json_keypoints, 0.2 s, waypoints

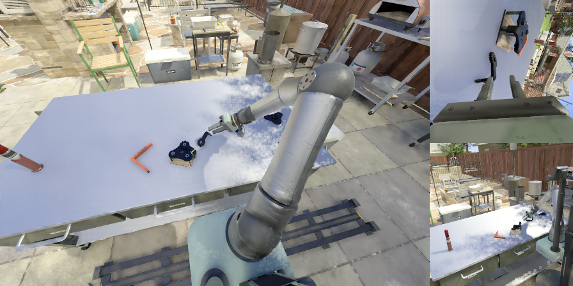R 523 22 92, 19 83 -52, -14 54 83, 36. Base. Head -13 52. Camera 6 132 651, 60 -14 -78, -23 -97 0
{"arm": {"points": [499.7, -78.4, 154.0, 526.8, 6.6, 68.9, 518.7, 37.1, 115.2]}, "base": [0.0, 0.0, 0.000], "head": [-0.233, 0.902]}

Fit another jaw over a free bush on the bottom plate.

{"arm": {"points": [504.2, -59.0, 177.3, 523.4, 11.4, 77.9, 525.4, 48.2, 120.2]}, "base": [0.0, 0.2, 0.000]}
